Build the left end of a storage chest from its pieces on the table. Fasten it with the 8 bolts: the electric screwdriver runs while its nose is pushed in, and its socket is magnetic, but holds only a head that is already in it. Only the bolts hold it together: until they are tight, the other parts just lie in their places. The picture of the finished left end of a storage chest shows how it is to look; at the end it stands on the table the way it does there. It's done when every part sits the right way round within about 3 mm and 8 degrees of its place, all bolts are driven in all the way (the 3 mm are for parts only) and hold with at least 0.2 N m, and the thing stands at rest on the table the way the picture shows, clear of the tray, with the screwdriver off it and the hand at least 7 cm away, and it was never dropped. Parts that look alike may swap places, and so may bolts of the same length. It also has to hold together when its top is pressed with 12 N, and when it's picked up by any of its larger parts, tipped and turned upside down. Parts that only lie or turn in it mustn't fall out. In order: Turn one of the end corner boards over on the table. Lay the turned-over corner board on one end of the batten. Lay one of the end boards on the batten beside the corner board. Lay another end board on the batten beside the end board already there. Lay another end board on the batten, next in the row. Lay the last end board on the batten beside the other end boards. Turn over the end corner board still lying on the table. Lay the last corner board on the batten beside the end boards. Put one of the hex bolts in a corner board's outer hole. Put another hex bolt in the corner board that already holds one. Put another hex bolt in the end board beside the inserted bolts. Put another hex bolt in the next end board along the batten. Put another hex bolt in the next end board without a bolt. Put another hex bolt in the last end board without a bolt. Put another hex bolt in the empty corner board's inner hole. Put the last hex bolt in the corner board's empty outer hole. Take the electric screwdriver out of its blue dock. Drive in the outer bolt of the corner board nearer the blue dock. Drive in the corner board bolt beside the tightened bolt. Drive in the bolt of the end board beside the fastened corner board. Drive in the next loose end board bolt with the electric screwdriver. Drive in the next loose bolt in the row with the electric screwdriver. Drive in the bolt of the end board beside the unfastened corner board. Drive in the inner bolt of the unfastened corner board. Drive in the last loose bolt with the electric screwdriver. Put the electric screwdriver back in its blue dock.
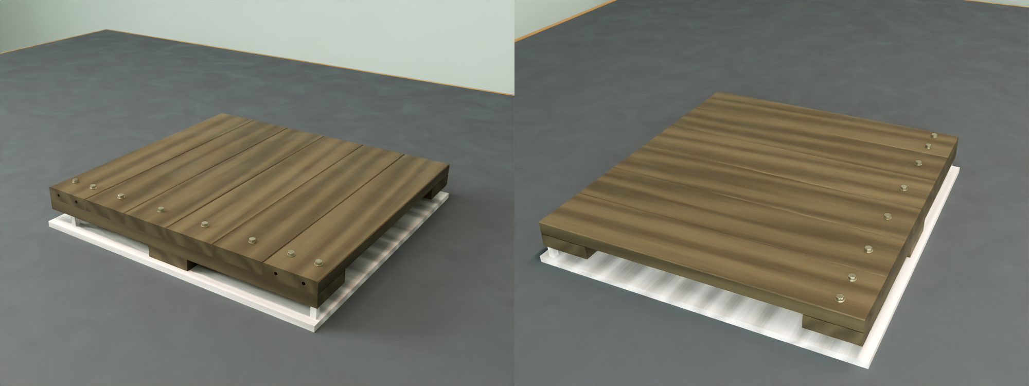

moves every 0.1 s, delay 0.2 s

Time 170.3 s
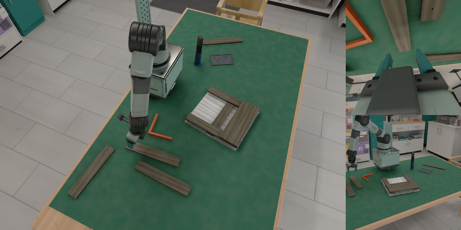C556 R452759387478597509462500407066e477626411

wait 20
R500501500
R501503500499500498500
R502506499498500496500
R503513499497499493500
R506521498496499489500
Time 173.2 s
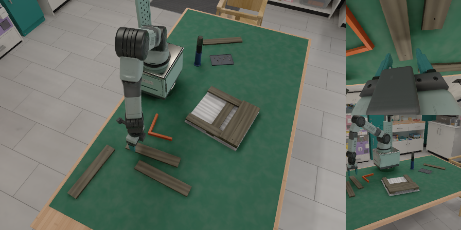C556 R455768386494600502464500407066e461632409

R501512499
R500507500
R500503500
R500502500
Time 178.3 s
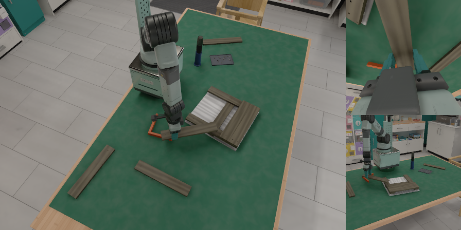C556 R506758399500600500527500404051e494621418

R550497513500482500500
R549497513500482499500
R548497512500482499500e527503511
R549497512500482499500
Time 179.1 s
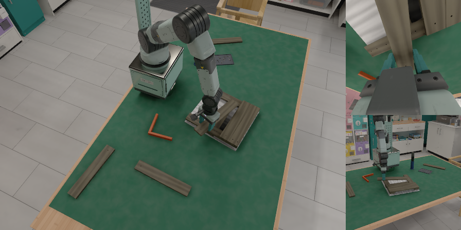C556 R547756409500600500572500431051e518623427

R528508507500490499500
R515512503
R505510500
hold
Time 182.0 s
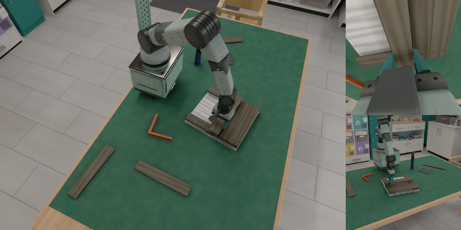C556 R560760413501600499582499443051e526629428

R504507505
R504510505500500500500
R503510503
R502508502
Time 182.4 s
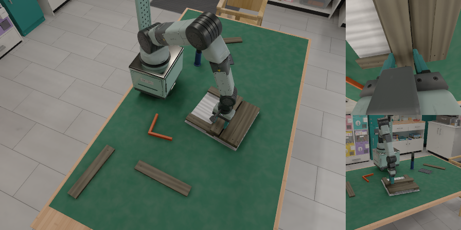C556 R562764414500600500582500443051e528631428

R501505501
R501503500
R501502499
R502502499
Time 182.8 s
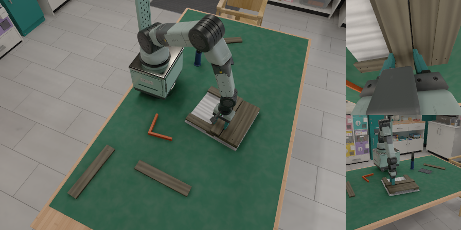C556 R562766415500600500582500443051e530633428

R502501499
hold
hold
hold
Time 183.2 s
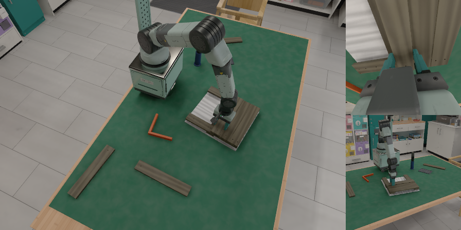C556 R563766414500600500582500443051e530634427

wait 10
R500500500500500500515
hold
hold
hold
R500499500
R501495501
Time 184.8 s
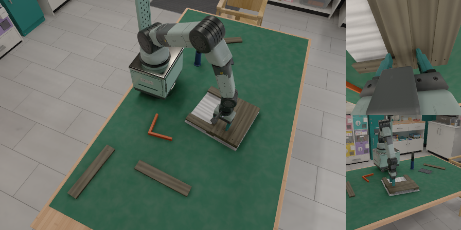C556 R563766414500600500582500443066e530634427

R501491505
R503492519
R505497534
R506500543
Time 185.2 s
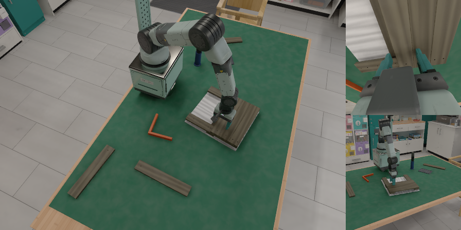C556 R564764418500600500582500443066e530631430

R506500543
R505503533
R504506521
R502508509
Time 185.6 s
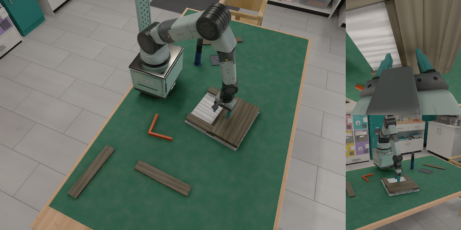C556 R566764435500600500582500443066e538629441

R501508503
R501505500
hold
hold
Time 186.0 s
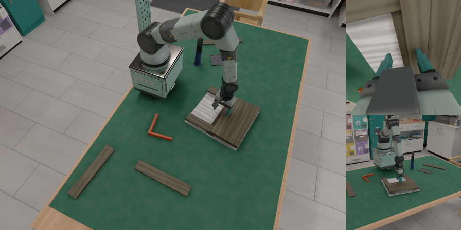C556 R567767437500600500582500443066e541631443

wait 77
R500496499
R499489499
R494479495500503501500
R487472489500506501500
R476478479499510501500
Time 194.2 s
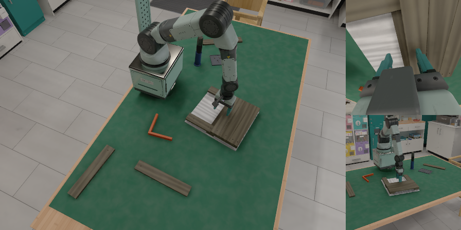C556 R565760435500600500581500441066e537627443

R466490471498514502500
R460499467498517502500
R459501467498517502500
R459501467498517503500
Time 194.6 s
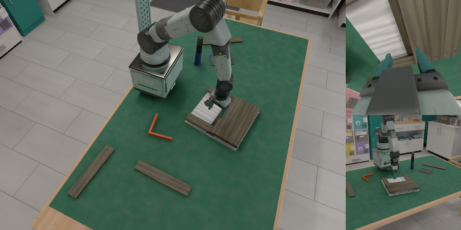C556 R553756425498600498569500428066e528621439

R459501468498518503500
R459501469498517502500
R456500468499517502500
R457500469499517503500
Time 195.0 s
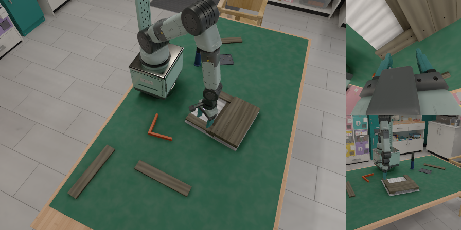C556 R535757411494600496548500412066e521621432

R458501469499517503500
R459502469499517503500
R457502468499518503500
R459502469499517503500
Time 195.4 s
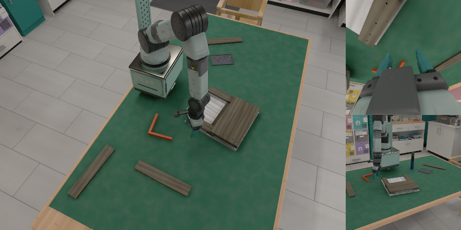C556 R517757398489599497525500403066e511622424

R460502468499517503500
R459502468500517503500
R460501469500517503500
R459501469500517503500
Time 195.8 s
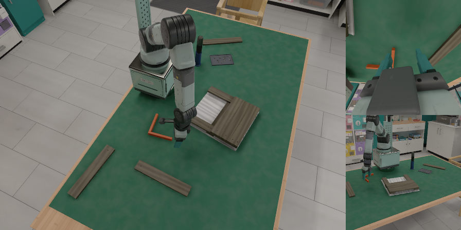C556 R500758385484599500500500400066e501625417

R460501470500517503500
R459501470500517503500
R460501470501517503500
R462501471501516503500
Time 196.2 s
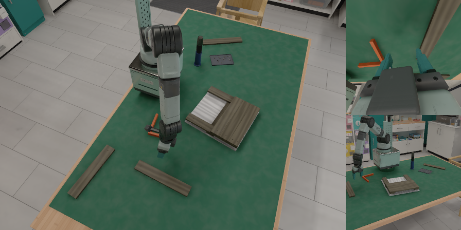C556 R483758372481598505475500403066e492630410

R467501474500514503500
R475500480500511502500
R484500487500507501500
R493500494
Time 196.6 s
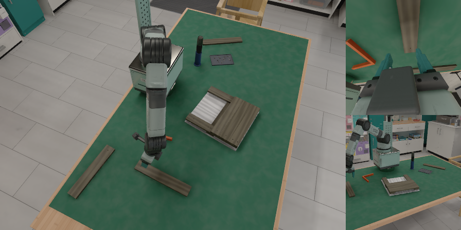C556 R468758360479597511454500411066e485637405

R497500498500501500500
hold
hold
hold
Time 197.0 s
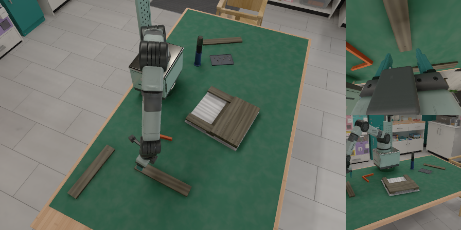C556 R467759359479597511452500412066e483638404

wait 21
R501503499499500499500
R502507498498500497500
R504514497497499493500
R506521496494499489500
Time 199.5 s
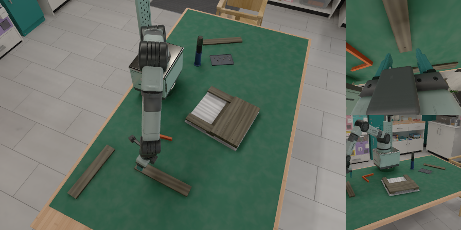C556 R467760359481598510452500412066e483639404

R505525495493499488500
R505524495494499489500
R504520496496500492500
R502516498
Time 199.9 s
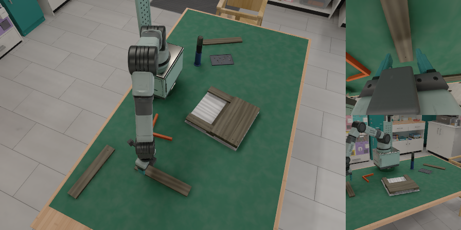C556 R470771357498600501454500411066e472643402

R501510499
R500507500
R500504499
hold
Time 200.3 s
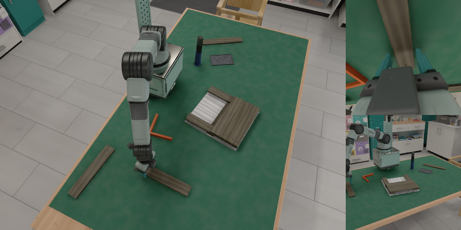C556 R470775356500600500453500412066e470647400

R499501500
R499500500500500499460
R500500501500500499460
R500500500500500500460
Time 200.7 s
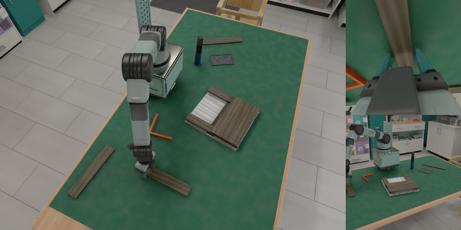C556 R470775356500600500453500412066e469647400

R500500500500499500460
R500500500500500500490
R500500500500500500490
R500500500500500500490
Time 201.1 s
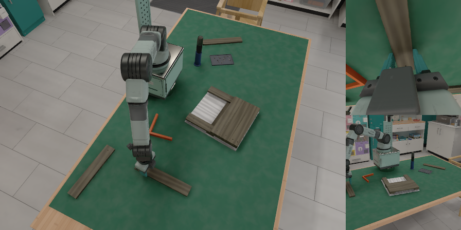C556 R470775356500600500454500411051e469647400

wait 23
R500498500
R500493500
R502483501500499500500
R505471503500497500500
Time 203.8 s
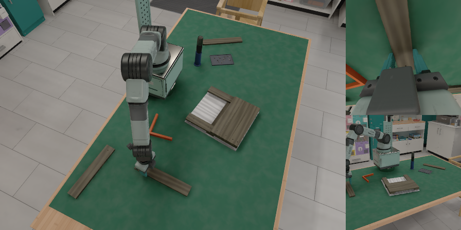C556 R470774357500600500454500411051e469646400

R513467510500493500500
R524474519500488500500
R533484526500483500500
R537492531500481499500
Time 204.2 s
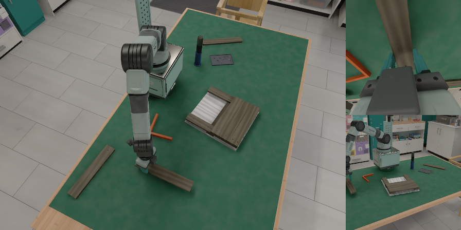C556 R473763359500600500460500408051e472635406

R538495532500480499500
R540496532500480500500
R541495531500480500500
R539495529501481500500
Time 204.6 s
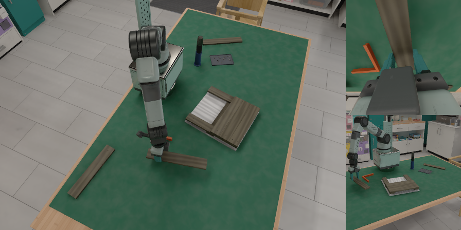C556 R489760372500600500488500401051e481628410

R540495529501480499500
R539495528500481499500
R540496529500481500500
R538498529500481500500
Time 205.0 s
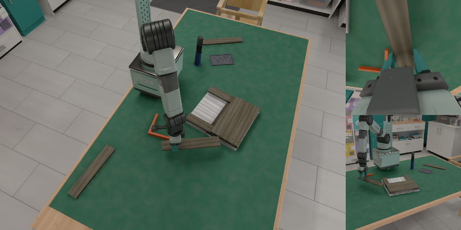C556 R506758385500600500517500401051e492624415

R539499530501480499500
R539498530501480499500
R539497528500480500500
R537497528500480500500
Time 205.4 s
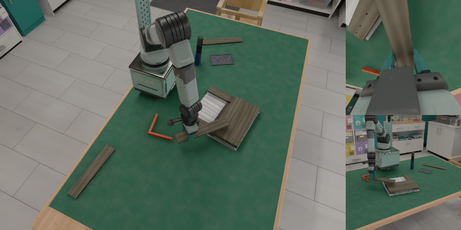C556 R522757397500600500544500410051e504622421

R538497530500480499500
R537497532500481499500
R536499531501482500500
R530504526501485500500
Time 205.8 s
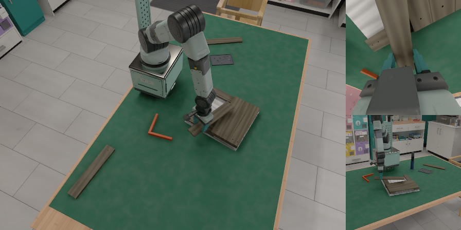C556 R539756410500600500569500427051e515621428

R522509518500489500500
R512512508500494500500
R504510502
hold
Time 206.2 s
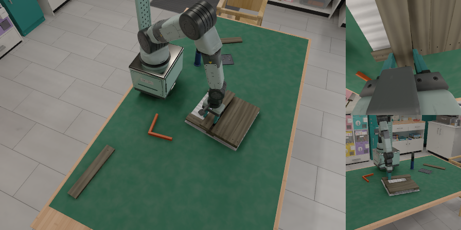C556 R550758420499600500582500442051e524624431

hold
hold
hold
hold
hold
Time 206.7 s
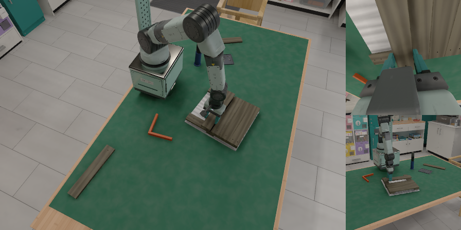C556 R550760420499600500582501443051e524625431

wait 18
R500500500
R501503502
R502506504
R503509506
R503510505
R503509504
R502508503
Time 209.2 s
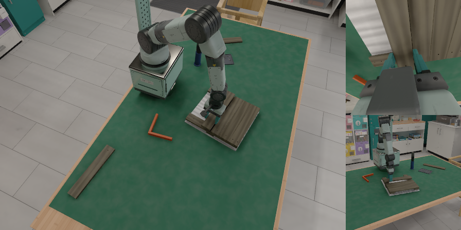C556 R551763421499600500582501443051e528627431

R501505501
R501503500
R501502499
hold
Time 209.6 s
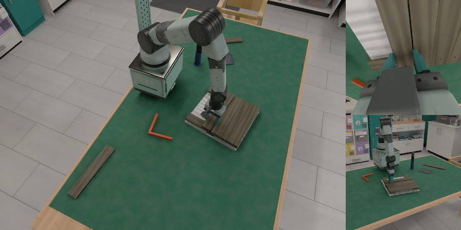C556 R552766422499600500582501443051e530629431

R501500499
hold
hold
hold
